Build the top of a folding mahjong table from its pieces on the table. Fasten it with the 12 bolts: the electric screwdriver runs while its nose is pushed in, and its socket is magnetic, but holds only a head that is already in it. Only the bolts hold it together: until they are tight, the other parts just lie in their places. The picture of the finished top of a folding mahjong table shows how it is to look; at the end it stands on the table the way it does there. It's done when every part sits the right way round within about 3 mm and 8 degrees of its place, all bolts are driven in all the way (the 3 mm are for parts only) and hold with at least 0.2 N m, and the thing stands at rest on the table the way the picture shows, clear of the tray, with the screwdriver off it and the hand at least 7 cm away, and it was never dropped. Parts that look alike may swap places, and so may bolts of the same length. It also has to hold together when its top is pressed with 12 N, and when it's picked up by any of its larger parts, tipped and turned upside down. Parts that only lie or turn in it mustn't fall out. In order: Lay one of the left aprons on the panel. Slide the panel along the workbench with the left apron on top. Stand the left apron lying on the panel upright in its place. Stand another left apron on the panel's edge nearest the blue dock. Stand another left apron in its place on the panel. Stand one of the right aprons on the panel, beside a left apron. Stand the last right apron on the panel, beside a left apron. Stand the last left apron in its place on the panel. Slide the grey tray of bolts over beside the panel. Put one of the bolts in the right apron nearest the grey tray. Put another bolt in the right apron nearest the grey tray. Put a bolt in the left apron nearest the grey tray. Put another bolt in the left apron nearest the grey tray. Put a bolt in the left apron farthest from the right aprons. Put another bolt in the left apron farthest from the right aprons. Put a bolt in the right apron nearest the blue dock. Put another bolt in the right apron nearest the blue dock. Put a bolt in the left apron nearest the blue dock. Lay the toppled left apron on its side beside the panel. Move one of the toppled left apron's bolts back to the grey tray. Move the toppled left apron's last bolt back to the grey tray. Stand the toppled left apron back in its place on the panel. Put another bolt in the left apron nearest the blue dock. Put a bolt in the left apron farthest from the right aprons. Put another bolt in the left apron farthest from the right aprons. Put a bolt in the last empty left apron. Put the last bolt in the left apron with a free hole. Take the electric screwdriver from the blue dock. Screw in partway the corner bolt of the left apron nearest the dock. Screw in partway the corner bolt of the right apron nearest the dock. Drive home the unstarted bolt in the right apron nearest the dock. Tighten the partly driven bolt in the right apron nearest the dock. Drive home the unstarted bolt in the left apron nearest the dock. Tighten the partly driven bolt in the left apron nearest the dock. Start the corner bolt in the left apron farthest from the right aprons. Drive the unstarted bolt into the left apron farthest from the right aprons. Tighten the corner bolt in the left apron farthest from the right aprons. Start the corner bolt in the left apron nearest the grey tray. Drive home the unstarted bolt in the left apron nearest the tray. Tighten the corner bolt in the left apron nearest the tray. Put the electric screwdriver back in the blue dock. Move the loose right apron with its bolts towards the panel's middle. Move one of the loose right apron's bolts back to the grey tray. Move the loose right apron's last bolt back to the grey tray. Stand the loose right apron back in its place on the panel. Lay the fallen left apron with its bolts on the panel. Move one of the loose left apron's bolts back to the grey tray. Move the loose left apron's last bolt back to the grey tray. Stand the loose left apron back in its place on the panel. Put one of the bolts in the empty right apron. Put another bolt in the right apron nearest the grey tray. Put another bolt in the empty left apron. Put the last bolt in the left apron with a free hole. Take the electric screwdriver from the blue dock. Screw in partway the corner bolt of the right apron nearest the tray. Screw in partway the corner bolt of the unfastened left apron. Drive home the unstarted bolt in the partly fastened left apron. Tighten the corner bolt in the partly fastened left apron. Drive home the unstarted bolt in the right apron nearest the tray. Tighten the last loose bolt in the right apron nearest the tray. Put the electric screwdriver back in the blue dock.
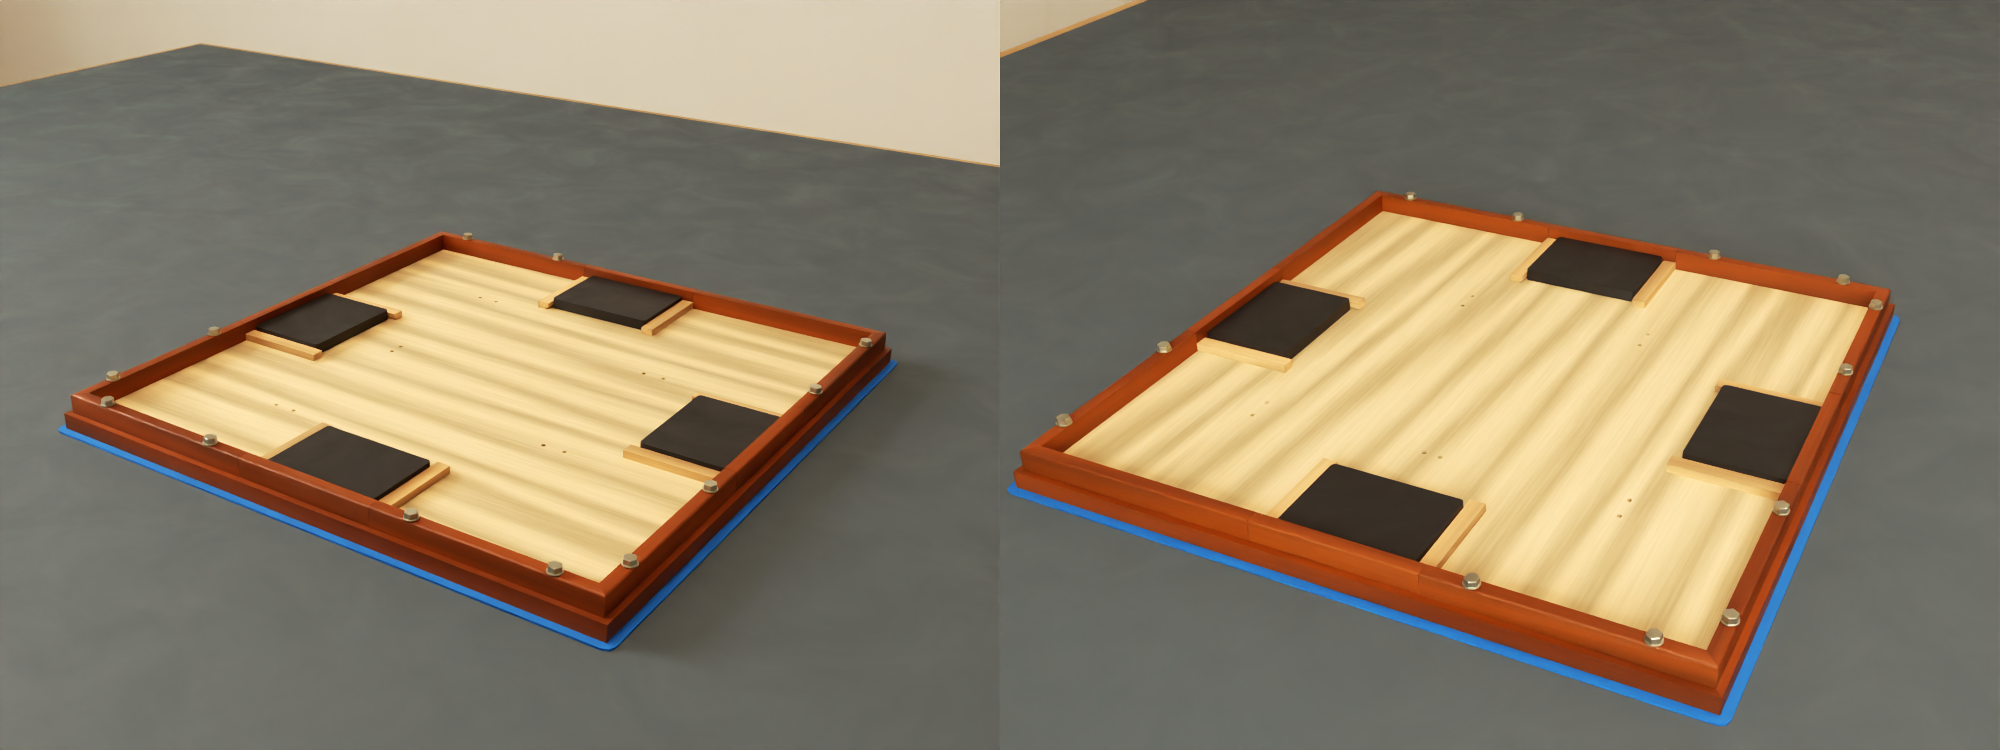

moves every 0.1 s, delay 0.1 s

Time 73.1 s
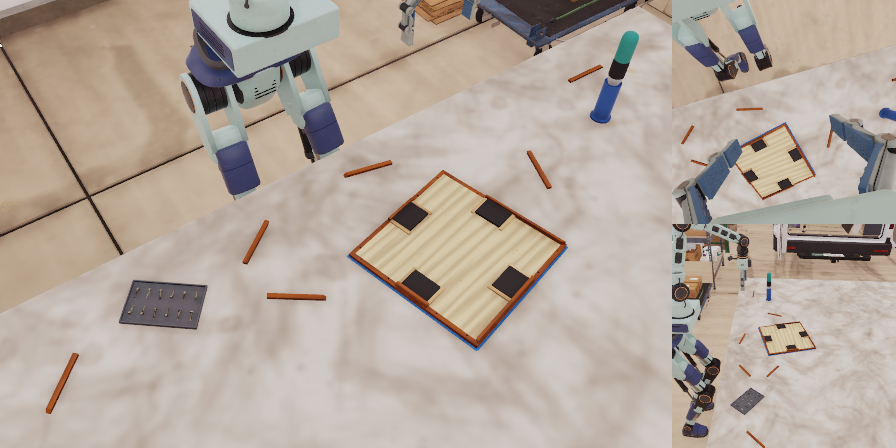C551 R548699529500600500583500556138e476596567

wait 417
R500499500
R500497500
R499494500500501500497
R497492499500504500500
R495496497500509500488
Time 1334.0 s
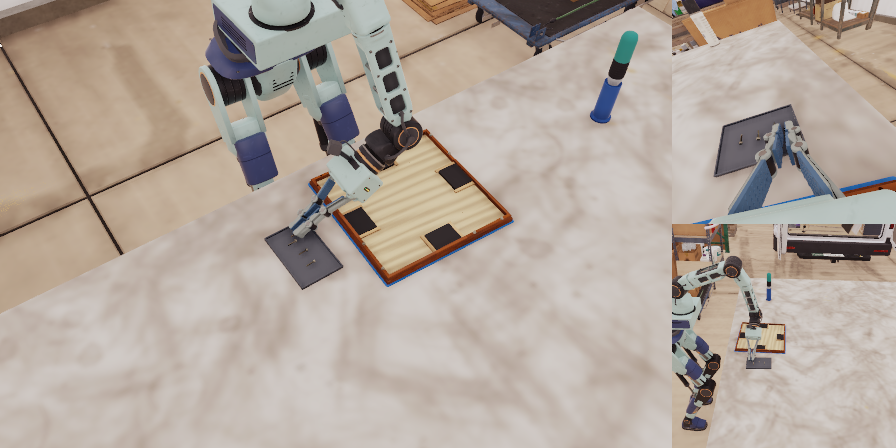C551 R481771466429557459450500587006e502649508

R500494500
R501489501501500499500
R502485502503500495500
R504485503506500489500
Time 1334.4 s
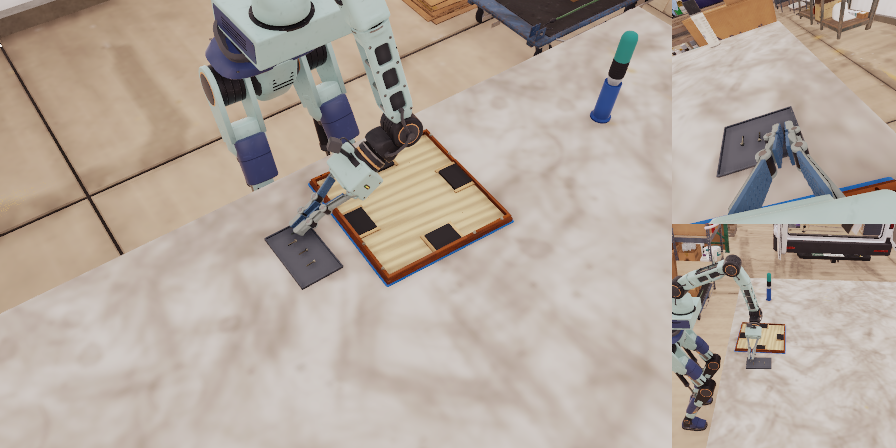C551 R481767466430559460450499587006e499643510

R505487506511500482500
R507491509515500475500e444460514
R509493510517500470500
R511493510519500468500
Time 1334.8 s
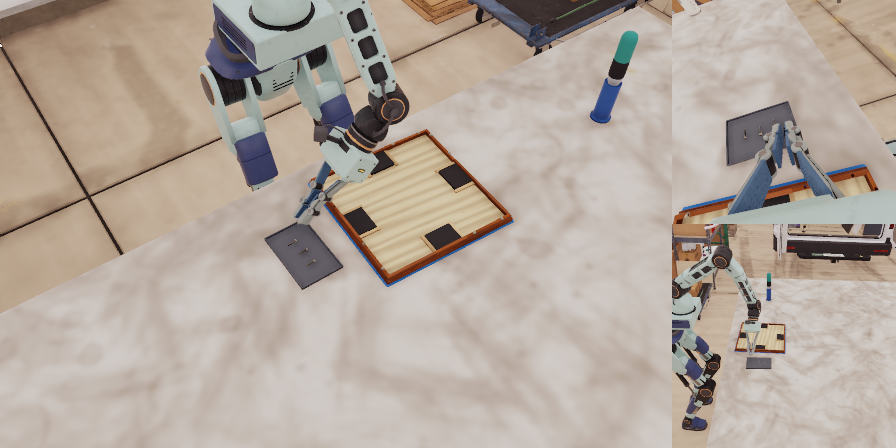C551 R484763469451583473450499587006e478627516

R513494509519500467500e425489509
R513495508519500467500
R511495509519500467500
R512496510518499467500
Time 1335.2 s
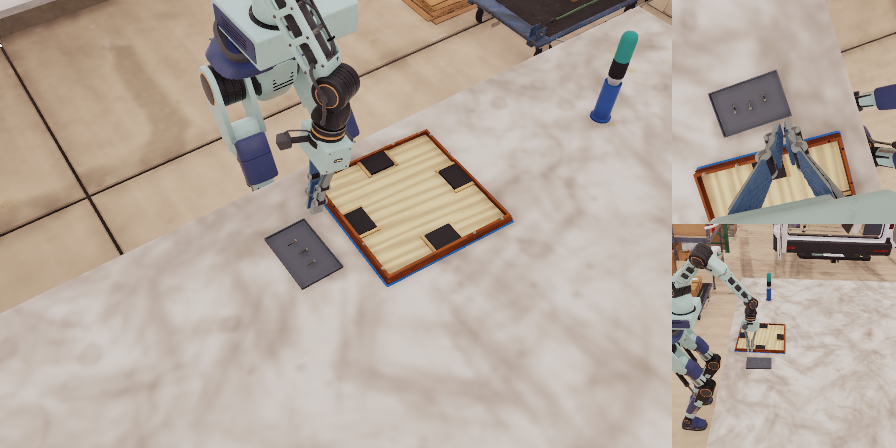C551 R489760474495600499449498586006e446628518

R511497509517500469500e423549498
R509502507514500475500
R507507505510500481500
R505512503506500489500
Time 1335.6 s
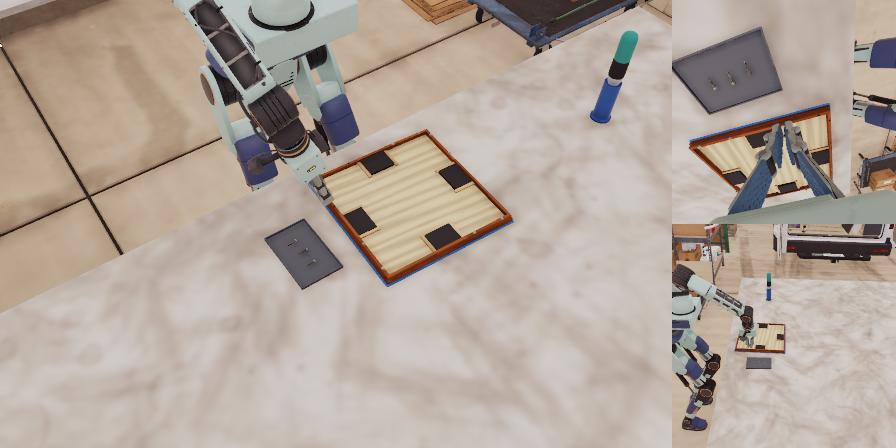C551 R493759477534592521448500586006e421646517

R502512502503500495500
R501509501
R499505500
hold
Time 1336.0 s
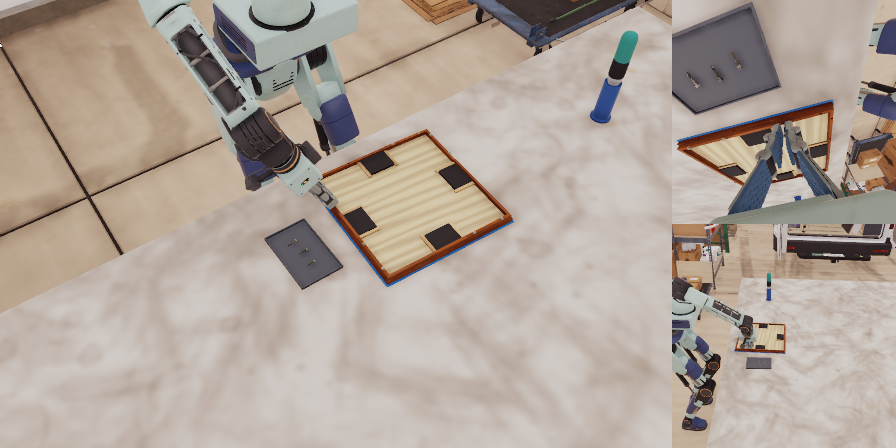C551 R494763478540588525448500585006e419652516

R500501500
hold
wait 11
R500502499
R500503499
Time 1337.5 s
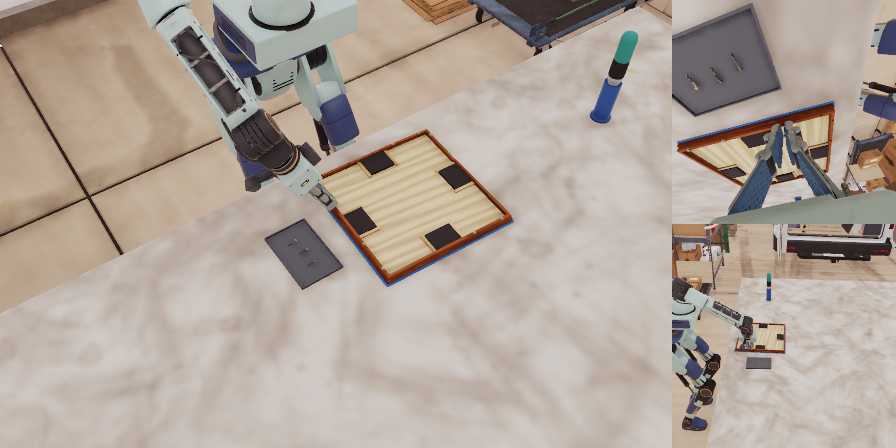C551 R494764478540588525448500585006e419652515

hold
hold
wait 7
R500501500
R500502500
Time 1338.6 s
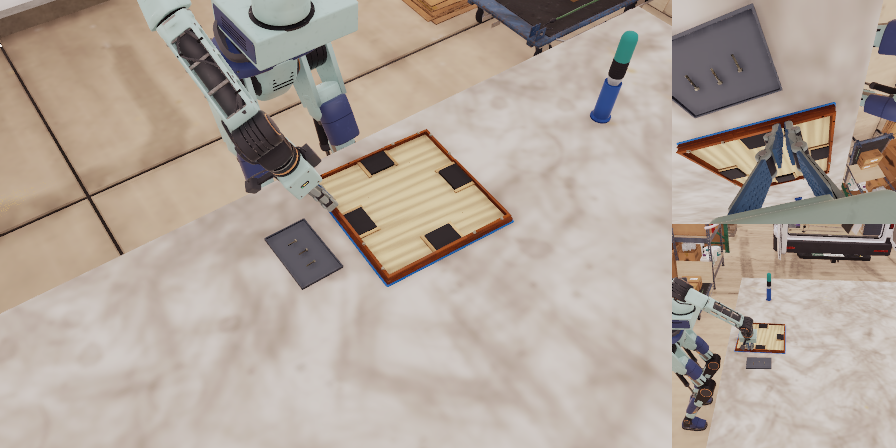C551 R494765478540588525448500585006e419652515

R500502500
R500502500
hold
R500502500
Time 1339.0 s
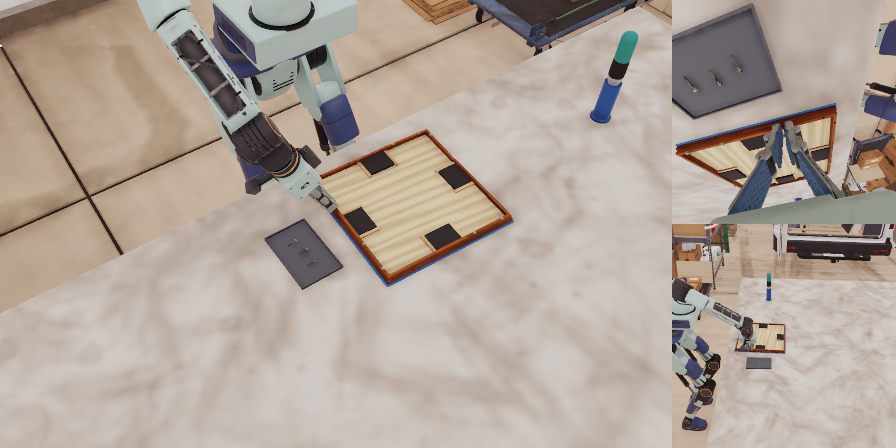C551 R494765478540588525448500585006e419653515

R500502500
R500503500
R500504500
R500504500
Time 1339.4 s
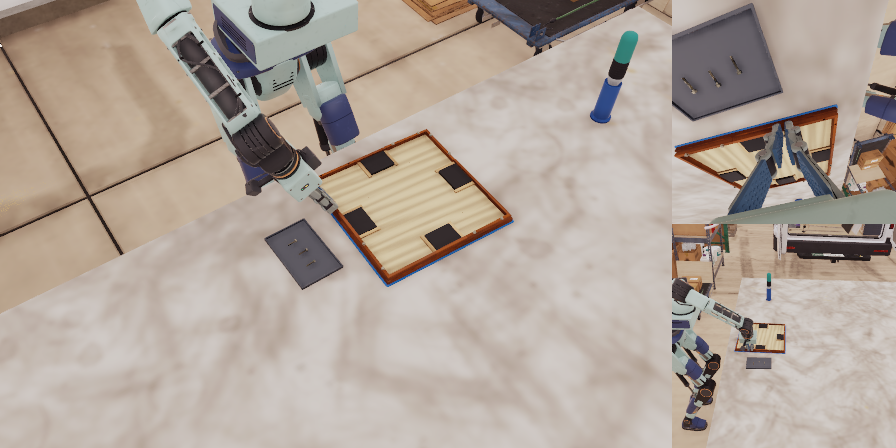C551 R494767478540588525448500585006e419654514

hold
hold
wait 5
R500500500500500500503
hold
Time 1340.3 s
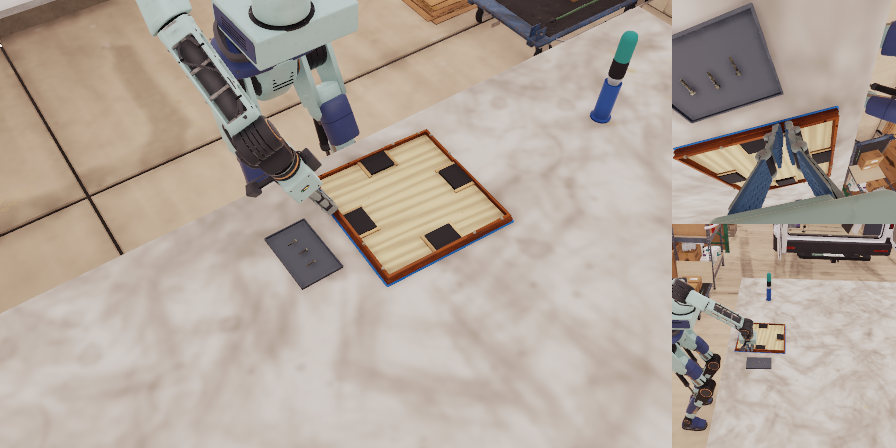C551 R494767478540588525448500585007e419654514

hold
hold
hold
hold
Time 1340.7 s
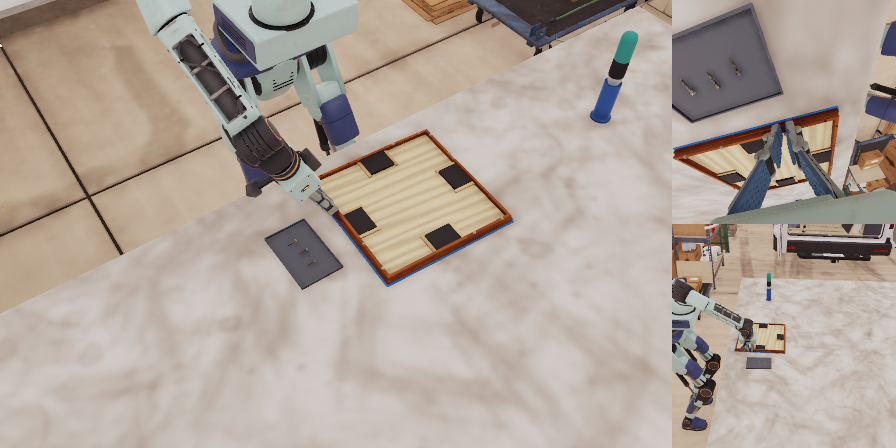C551 R494767478540588525448500585009e419654514

hold
hold
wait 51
R500499500
R500496500
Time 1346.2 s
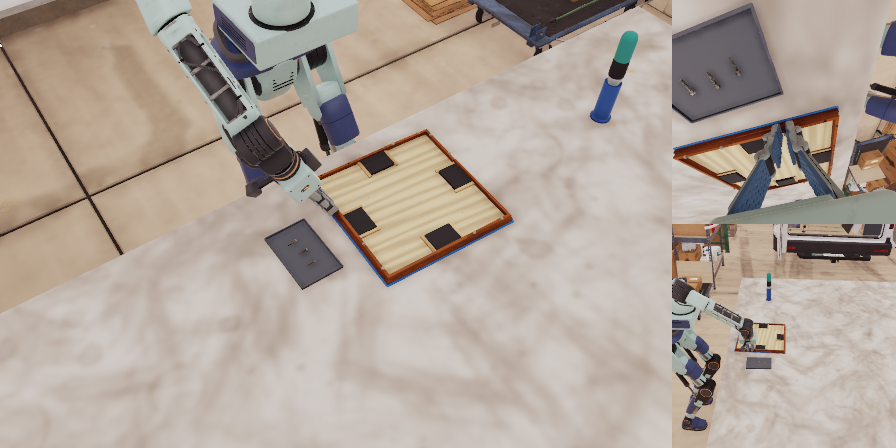C551 R494767478540588525448500585009e419654514

R500492500500500501500
R499487499499500503500
R497484497496499507503
R494484494491499514500
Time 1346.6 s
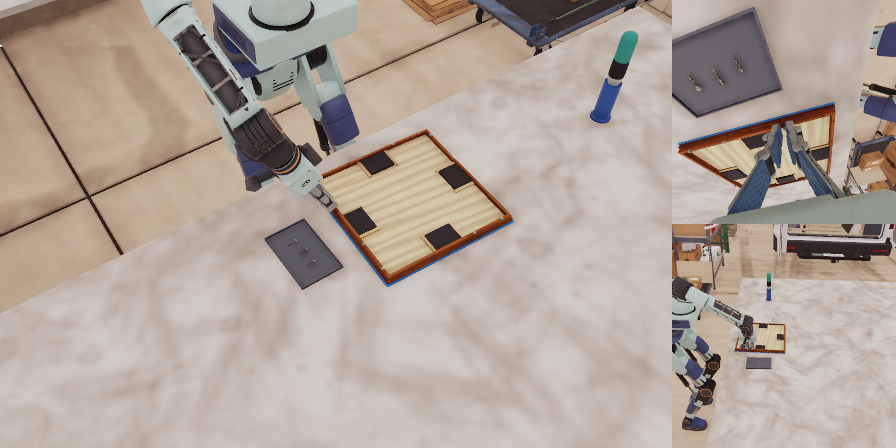C551 R493762477536591522448500585009e422647516

R491487490487498522506
R489492487484498528500
R487496486482498531500
R486498486480498531503e577470504
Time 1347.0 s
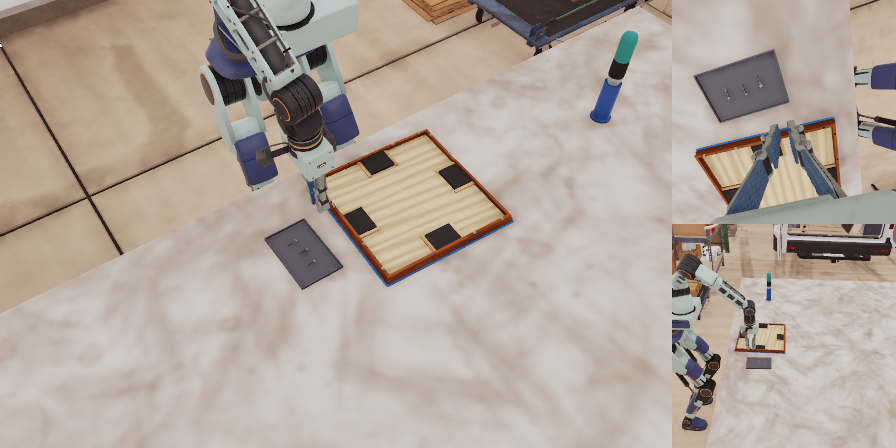C551 R488759472498600501446499584015e447627518

R486500485480498531505
R487503485479498532500
R488505485479498532503e571516489
R488509486480498530500
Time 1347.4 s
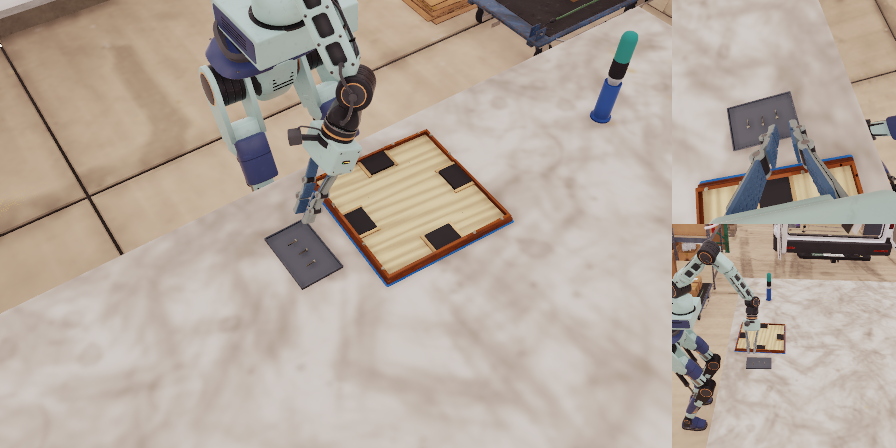C551 R483760466455585471444499583023e478626517

R488513486482498526500
R492516489485498521500
R495516494490499514500
R497512498495499507500
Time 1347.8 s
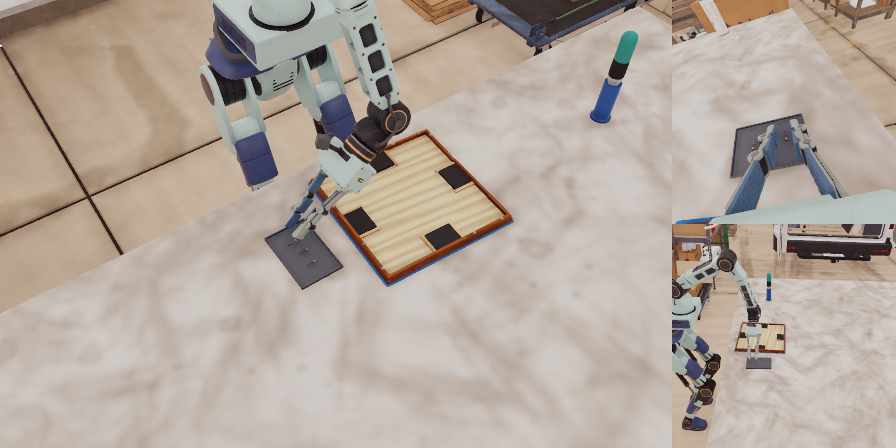C551 R479766461434560454442499582023e497642510

R498507500498499502504
hold
R500502500500500500497
hold
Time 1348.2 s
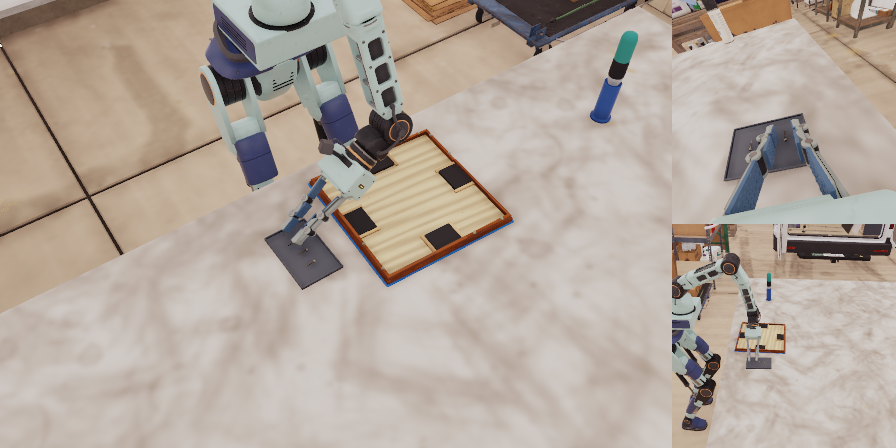C551 R479767461434558453442500581027e499644510

hold
hold
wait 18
R500500500500500500493
R500502500500501500500
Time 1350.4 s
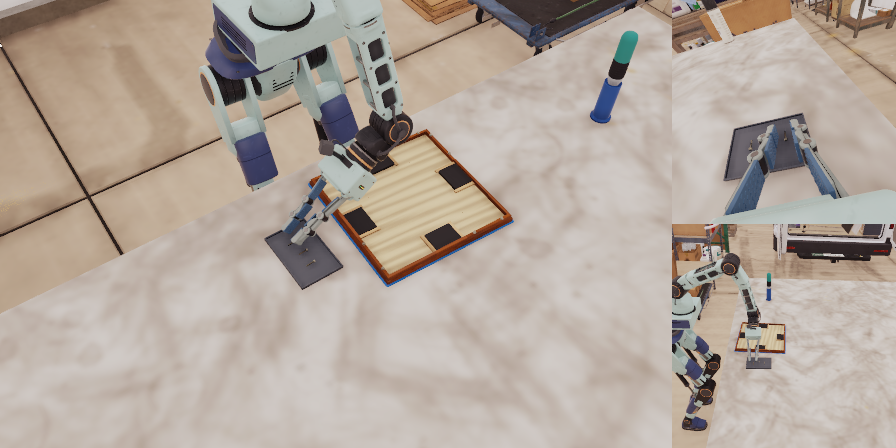C551 R479768461434558453442500581024e499645510

R501504499500502500489
R501506499500502500500
R501506499500502500500
R501505500
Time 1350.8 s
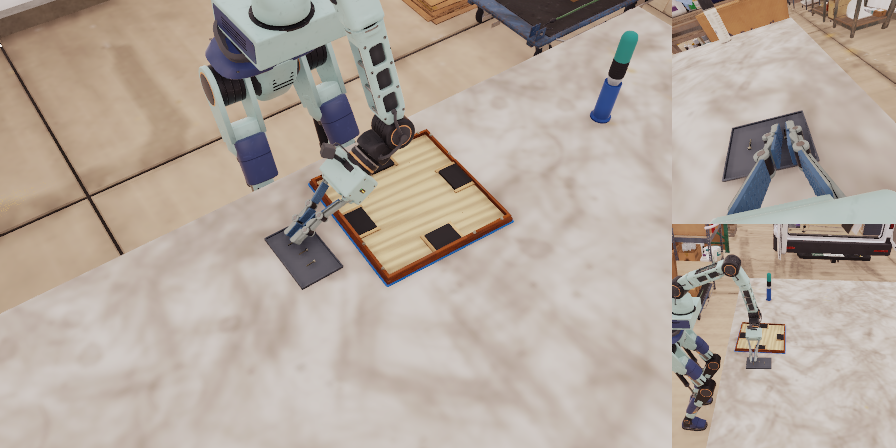C551 R479770460432558455444500583010e500647508

R501504500
hold
hold
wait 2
R500501499500500500495
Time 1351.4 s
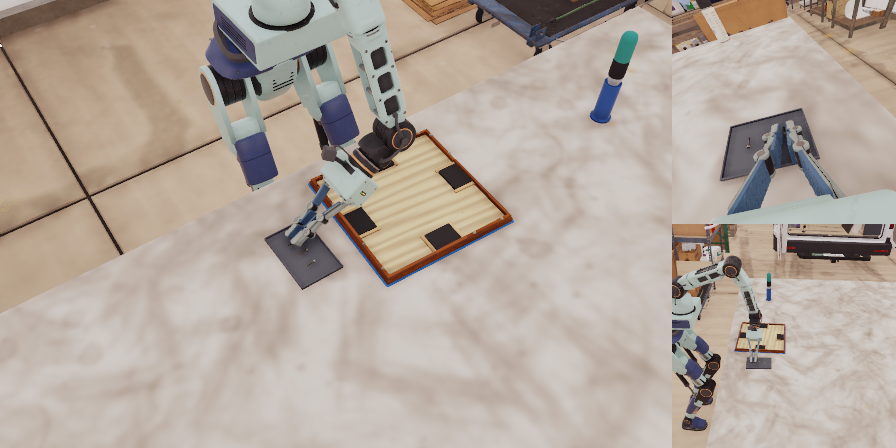C551 R479771461432558455444500583010e500648508

R500501499500500500495
R500501500500500500493
hold
hold
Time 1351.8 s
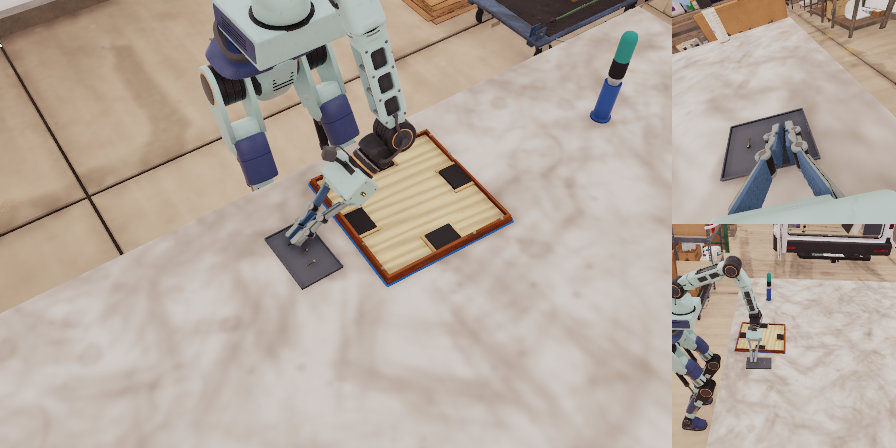C551 R479771460432557455444500583006e500648508

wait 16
R500500500
R500498500
R500494500
R500489501501500499500e492490502
R500486504503500496500
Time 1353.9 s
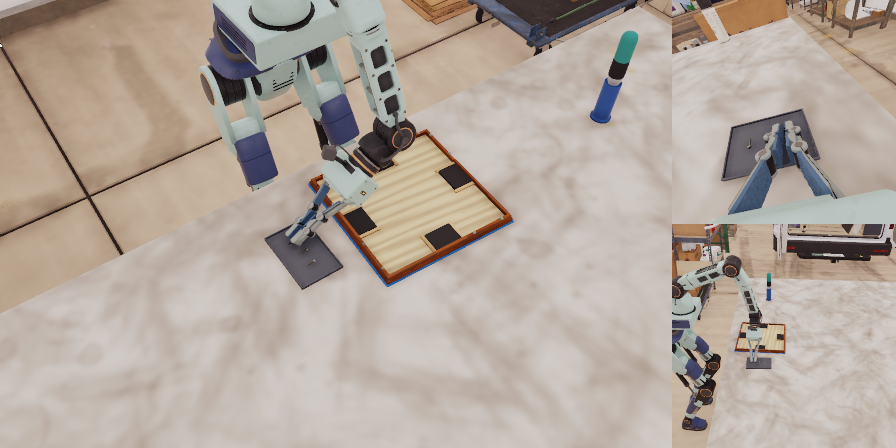C551 R479769460432558455444500583006e499646509

R501485509507501490500
R502485515511501483500
R503487522516502476500
R504489527519502472500
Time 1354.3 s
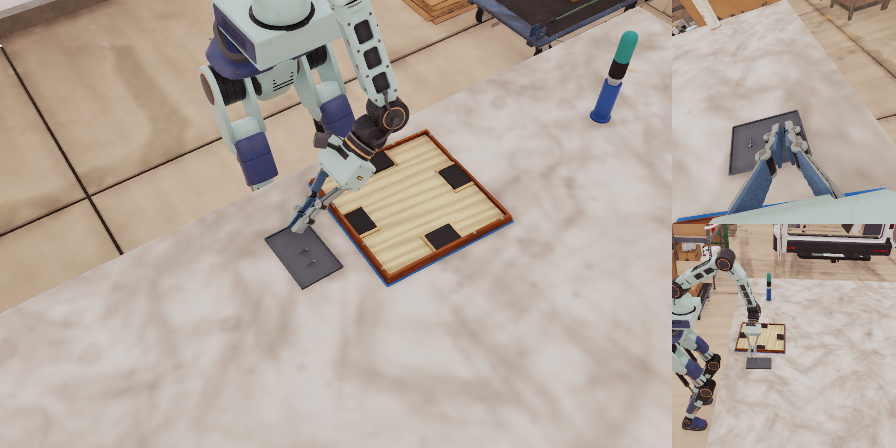C551 R480763466444575464445499583006e484629515

R505491528520501469500e432468524
R505494528520501468500
R505494528520502468500e431492517
R506495527520502468500e434503513
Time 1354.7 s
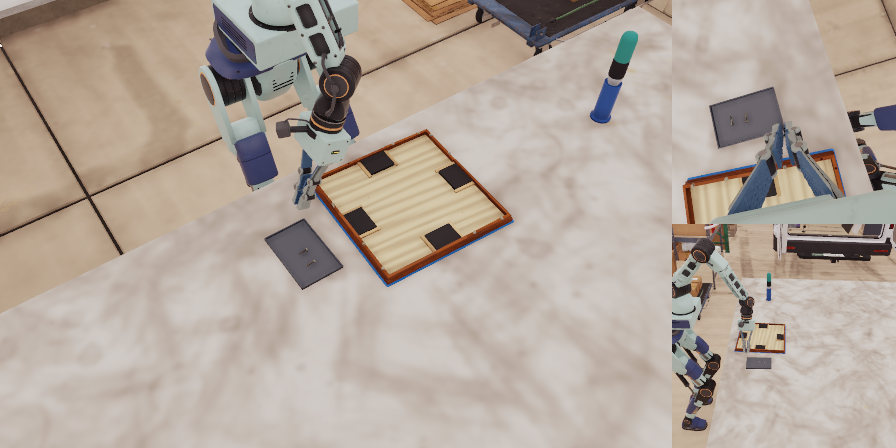C551 R482760477478597487446499584006e462620522

R506497527520501467500e429518507
R505500525518501469500
R505504520515501474500
R504509515511501481500
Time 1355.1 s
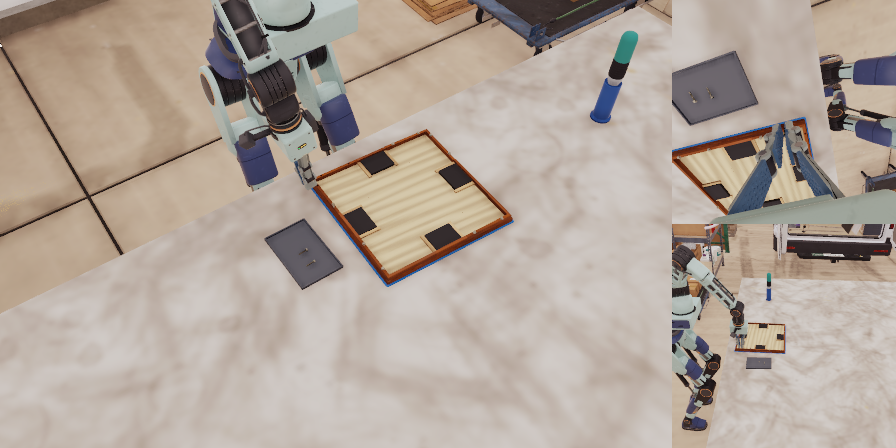C551 R484758489526595517448499585006e427630526

R503512509506501489500
R502512505503500495500
R501509502
R500506500500500500500
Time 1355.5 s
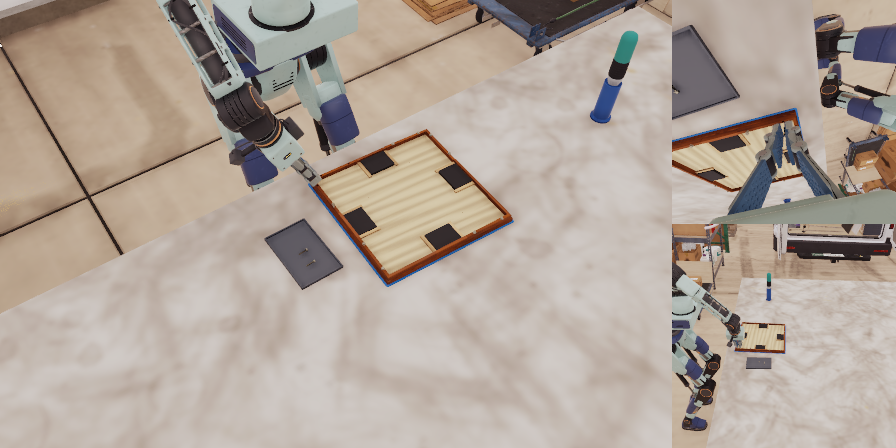C551 R485763493540588525448499585006e420638524

hold
hold
hold
hold
hold
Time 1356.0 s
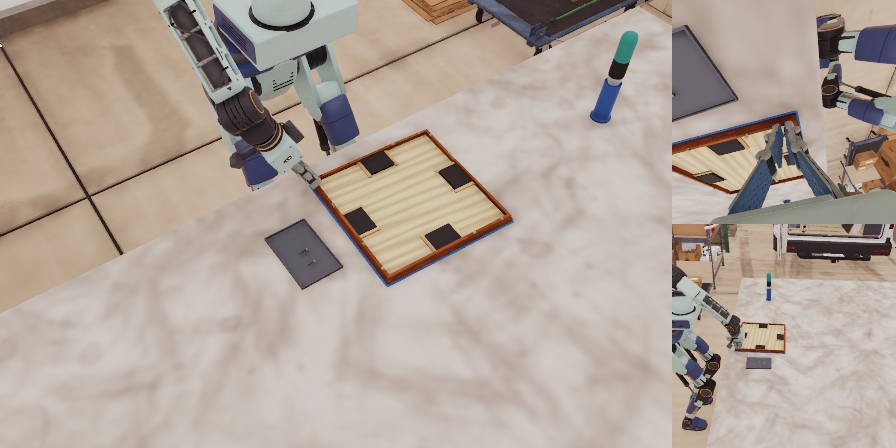C551 R485764493540588525448500585006e420639524

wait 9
R499501500
R499502499
hold
hold
hold
hold
hold
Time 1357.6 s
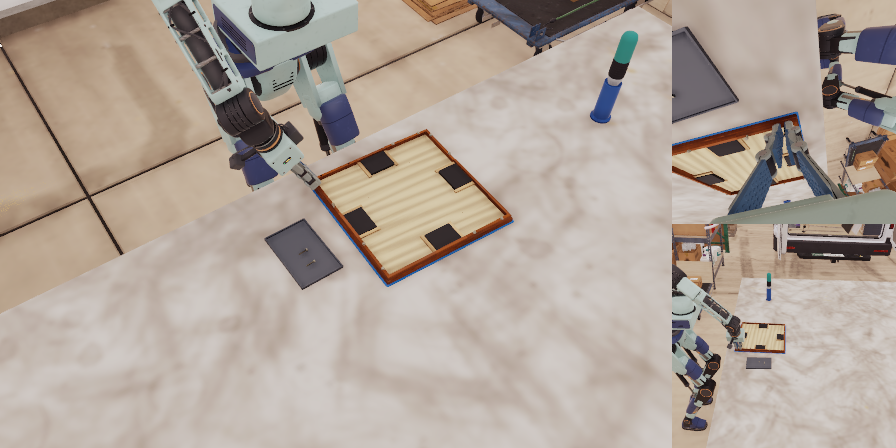C551 R485764492540588525448500585006e420639523

hold
hold
hold
hold
R501501500
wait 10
R500501500
R499502500
R499502500
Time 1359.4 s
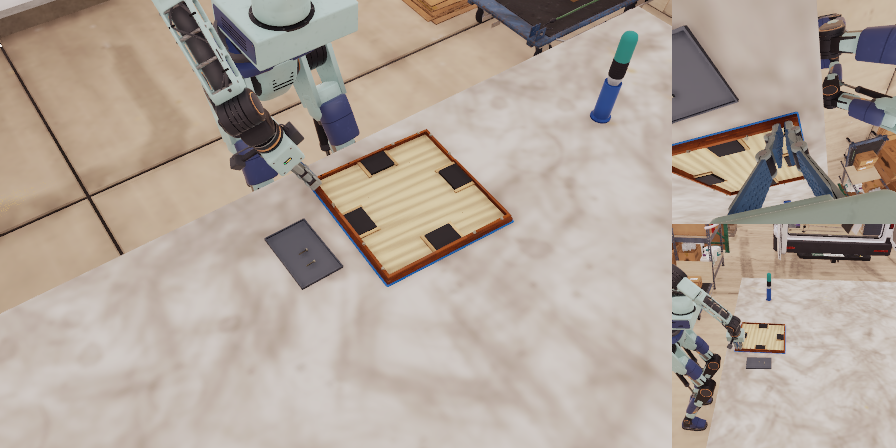C551 R485765492540588525448500585006e420639523

R500502500
hold
R500502500
R500502500
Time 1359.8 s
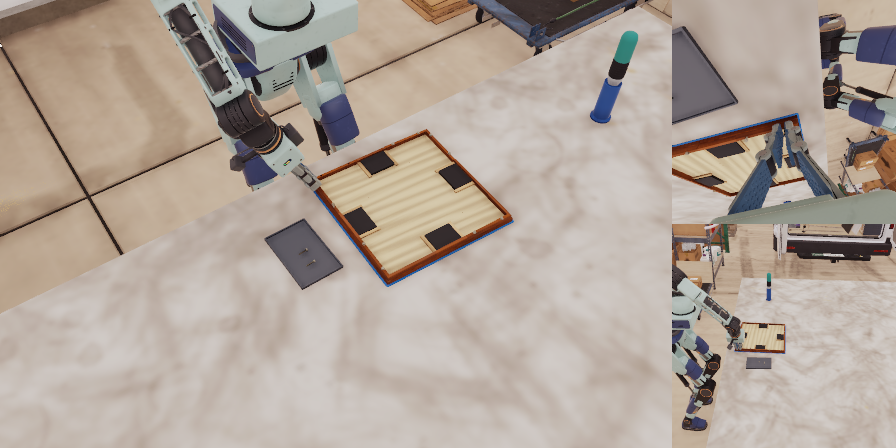C551 R485765492540588525448500585006e419640523

R500503500
R500504500
R500504500
hold
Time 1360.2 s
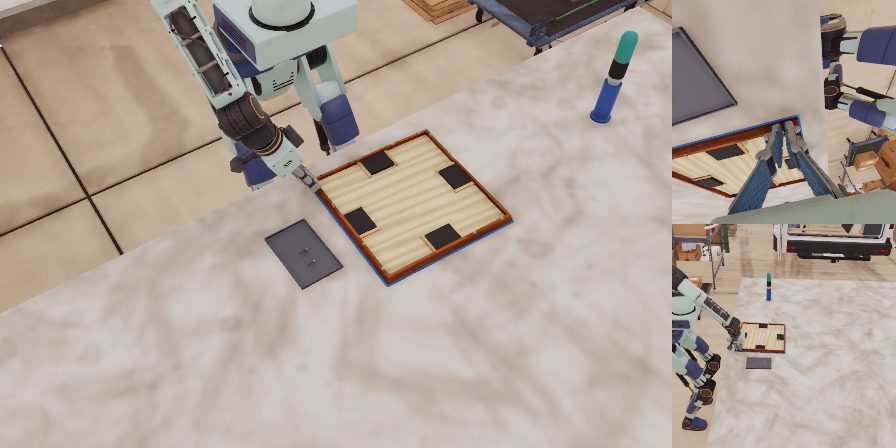C551 R485767493540588525448499585006e419641522

hold
hold
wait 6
R500500500500500500514
R500500500500500500504
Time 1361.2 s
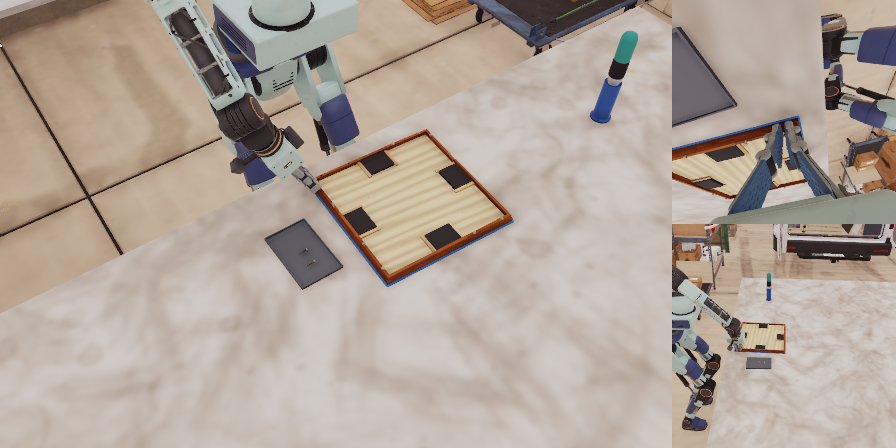C551 R485767493540588525448500585007e419641522

hold
hold
hold
hold
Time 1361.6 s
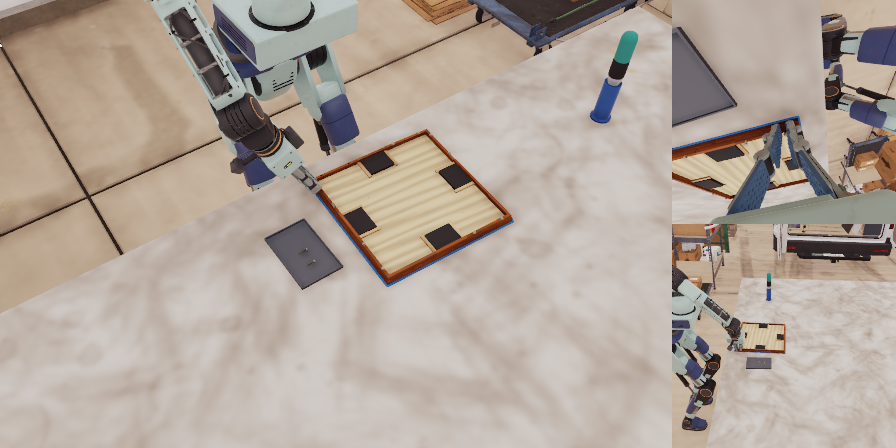C551 R485767493540588525448500585010e419641522

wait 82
R500498500
R500495500
R500490498499500501500
R500486496498500504505
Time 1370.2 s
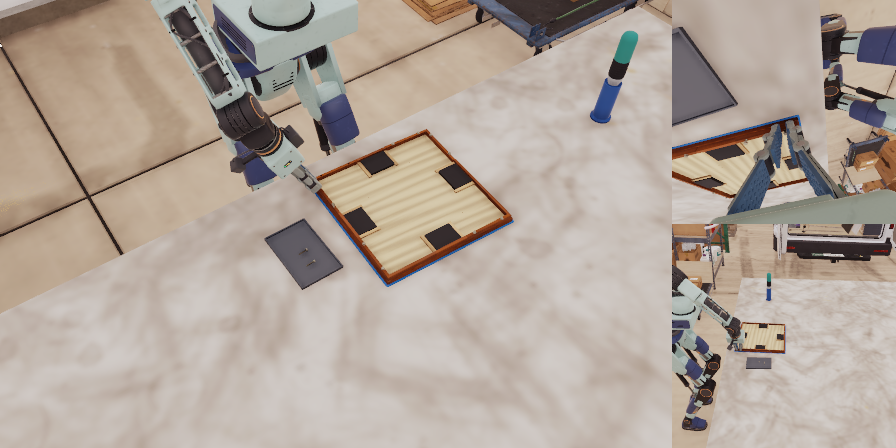C551 R485766492540588524448500585010e420639523

R501484488495499510500
R502485480490499517500
R502489471486498524500e565463498
R502493464483498529500e572472495
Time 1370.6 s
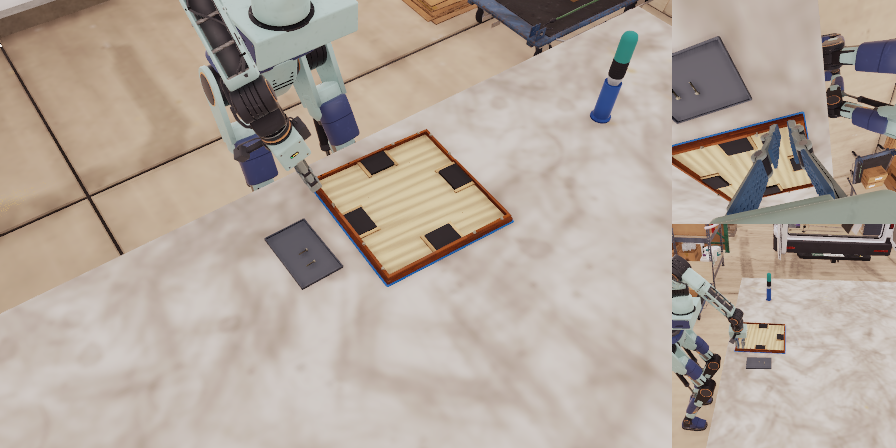C551 R485760487526595517447499585015e431629524

R503496460481498531500e569485491
R504498461480498531505e567497487
R503502460479497531500
R504504460478497532504e576519482
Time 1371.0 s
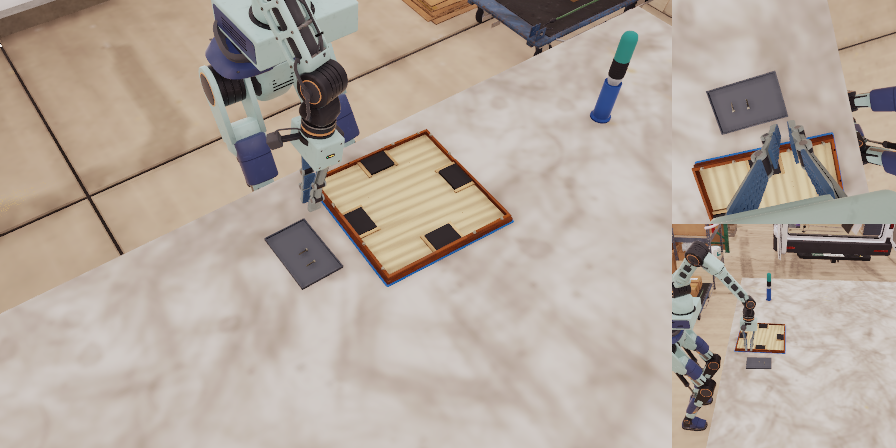C551 R486758470478597487445498583021e468623519

R504507461479498531500
R503511462479498529500
R503515468482497524500
R503516477486498518500
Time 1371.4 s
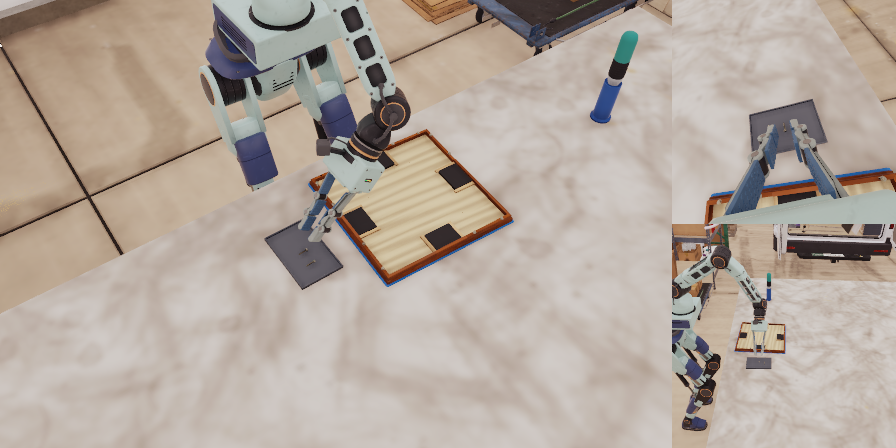C551 R488762453442571461443499582023e495640511

R500514487491499512500
R499511495
R499506499
hold
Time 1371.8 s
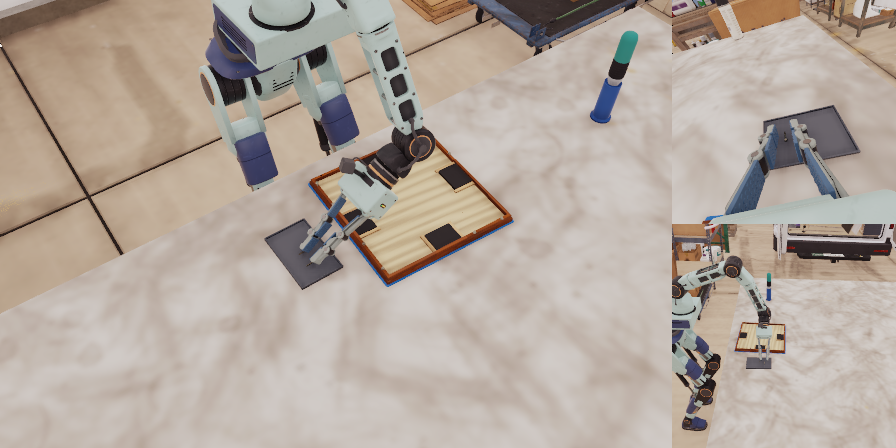C551 R488767448433558453442499581023e503649509

hold
hold
hold
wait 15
R500501500500500500494
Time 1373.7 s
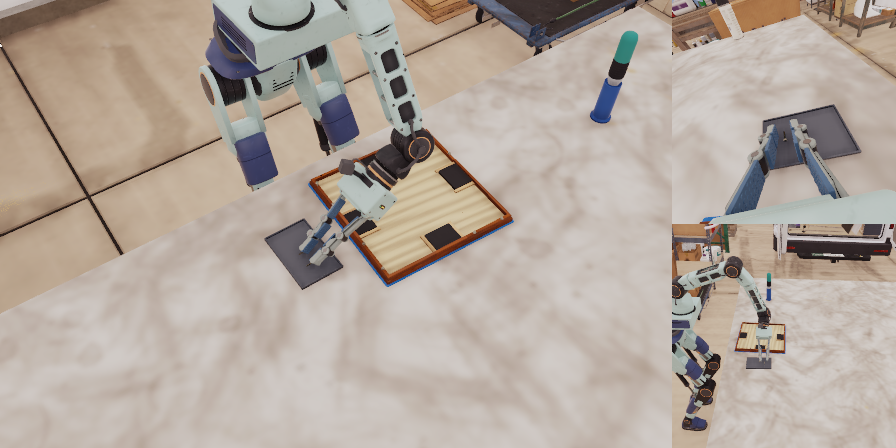C551 R488767448434558453442499581023e503649509

R501503499
R502505499500501500488
R502506499500502500500
R501506499
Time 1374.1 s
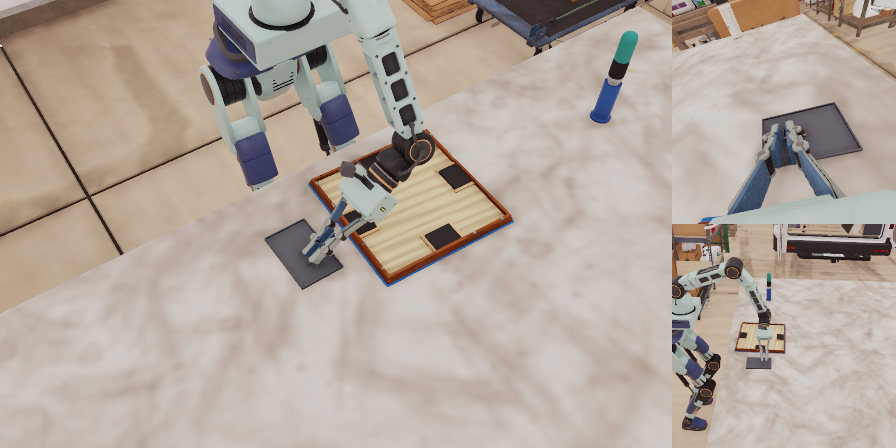C551 R489769448433558454443499582010e504652508

R500506499
hold
R500501500
R500501500500500500500
hold
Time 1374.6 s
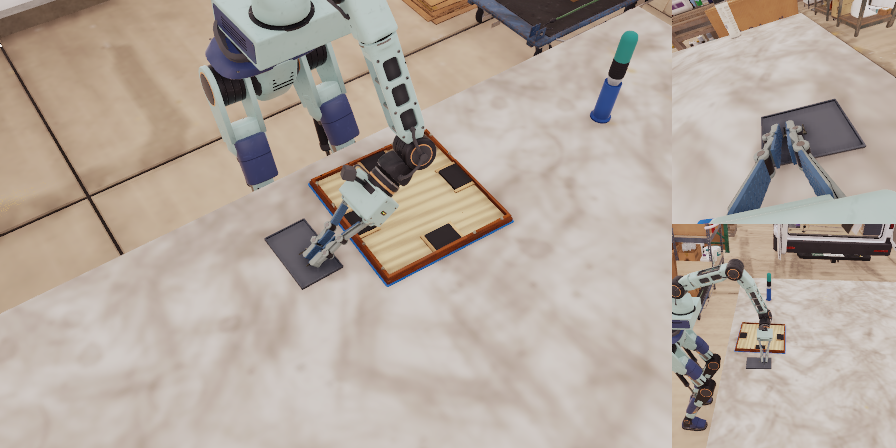C551 R489771448433558454443499582010e504653507

hold
R500501500500500500495
R500501500500500500495
R500501500500500500495
hold
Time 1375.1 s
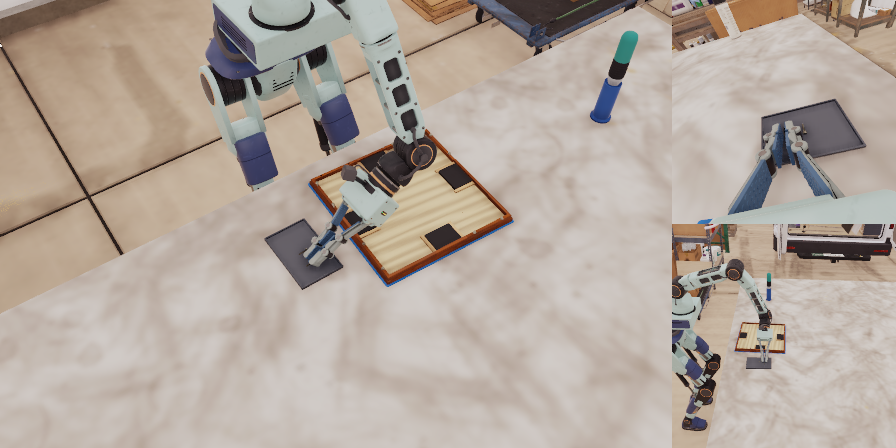C551 R489771448432557454443499582007e504653507

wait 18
R500498500
R500495500
R501490501500499499500
R502486504502497497500
